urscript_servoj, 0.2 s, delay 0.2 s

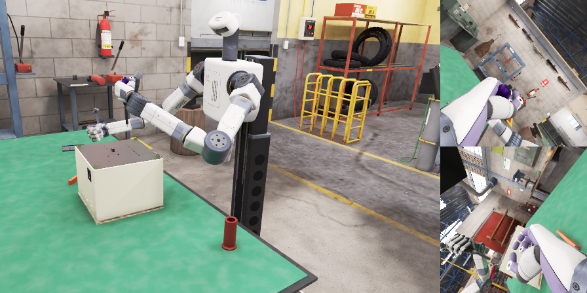R joints 35 23 -25 56 140 -74 0, 597 -124 198, -42 85 32, 90 44 1, 0, tips 18 36 106, 18 58 108, 6 43 74, -10 41 66, -21 39 59. L joints 50 34 -43 100 136 -44 24, 495 -7 414, -57 -81 10, -82 56 -11, 0, tips 36 -64 103, 20 -37 69, 6 -36 69, -9 -32 64, -22 -30 62. Torso joints 679. Base. Camera 834 1456 655, -44 -84 -32, -89 45 5
servoj([0.6156, 0.4089, -0.4408, 0.9726, 2.4438, -1.2925, 0.0044]) # right
rq_move(255) # right
set_thumb([0.018, 0.036, 0.106]) # right
set_index([0.018, 0.058, 0.108]) # right
set_middle([0.006, 0.043, 0.074]) # right
set_ring([-0.010, 0.041, 0.066]) # right
set_little([-0.021, 0.039, 0.059]) # right
servoj([0.8797, 0.6006, -0.7459, 1.7437, 2.3803, -0.7627, 0.4214]) # left
rq_move(255) # left
set_thumb([0.036, -0.064, 0.103]) # left
set_index([0.020, -0.037, 0.069]) # left
set_middle([0.006, -0.036, 0.069]) # left
set_ring([-0.009, -0.032, 0.064]) # left
set_little([-0.022, -0.030, 0.062]) # left
set_torso([0.679])
set_base([0.000, 0.000, 0.0000])

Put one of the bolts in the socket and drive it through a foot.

servoj([0.6165, 0.4080, -0.4406, 0.9684, 2.4445, -1.2954, 0.0027]) # right
rq_move(254) # right
set_middle([0.006, 0.043, 0.075]) # right
set_little([-0.021, 0.040, 0.060]) # right
servoj([0.7154, 0.7491, -0.6397, 1.8630, 2.4221, -0.7310, 0.3627]) # left
set_thumb([0.034, -0.065, 0.102]) # left
set_index([0.021, -0.045, 0.059]) # left
set_middle([0.006, -0.046, 0.058]) # left
set_ring([-0.011, -0.043, 0.052]) # left
set_little([-0.022, -0.041, 0.046]) # left
set_base([0.000, 0.000, -0.0001])
